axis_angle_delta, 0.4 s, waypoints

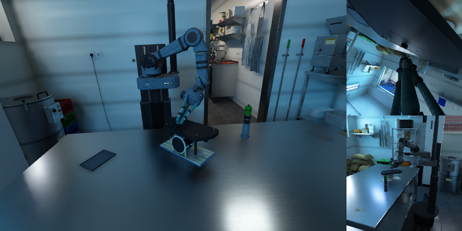R 530 162 176, 67 -53 -53, -18 58 -80, 12. Base. Camera 1293 115 512, -93 2 -37, 4 100 -5

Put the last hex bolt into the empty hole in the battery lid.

position: -0.9 -0.5 0.1; rotation: -0.63 -0.20 0.75 33.3; gripper: 0.7
